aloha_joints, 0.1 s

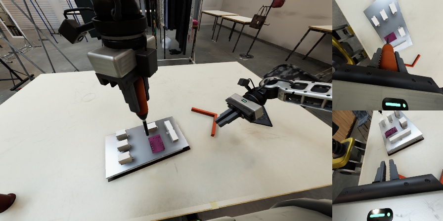R joints 87 78 -106 99 -31 74 -88, 346 -250 110, -22 84 -50, 97 11 -23, 11. L joints 124 21 -94 109 -57 87 -34, 321 20 270, 1 -1 -100, 86 -51 1, 34. Torso joints 327. Base. Head -8 46. Camera 120 -12 441, 69 -10 -72, -15 -99 0
[2.166, 0.361, -1.638, 1.904, -0.999, 1.525, -0.590, 0.31, 1.511, 1.356, -1.852, 1.732, -0.539, 1.292, -1.532, 0.10, 0.327, 0.000, 0.000, 0.000, -0.146, 0.804]

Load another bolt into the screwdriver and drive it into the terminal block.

[2.148, 0.503, -1.671, 1.984, -1.040, 1.542, -0.695, 0.00, 1.632, 1.343, -1.925, 1.619, -0.673, 1.364, -1.376, 0.10, 0.326, 0.000, 0.000, 0.000, -0.146, 0.804]
